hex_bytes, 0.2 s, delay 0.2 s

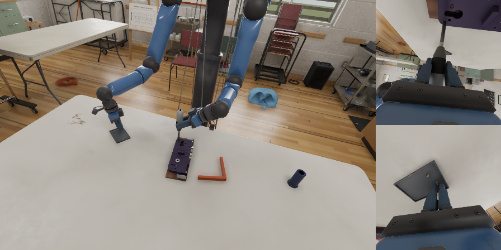R -328 697 786, 16 98 6, -34 0 94, 9. L 12 574 703, -75 62 24, -30 0 -95, 34. Base. Camera 724, 5 64 77, 100 -8 0

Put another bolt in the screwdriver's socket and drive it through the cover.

7FF80082F800800800E5E770800790800800800BE2800800800
